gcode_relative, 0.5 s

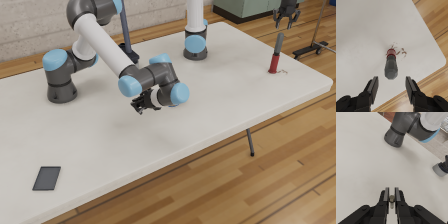R 491 -217 145, -80 -25 -54, -51 76 39, 10. L 454 685 282, 1 0 -100, 61 80 1, 50. Camera 1531 -727 985, -66 43 -61, 54 84 1

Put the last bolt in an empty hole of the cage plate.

T1 G91 G1 X-23.6 Y115.7 Z19.2 A-14.2 B7.6 C-18.5 S0.3
T2 G91 G1 X-0.1 Y0.1 Z0.0
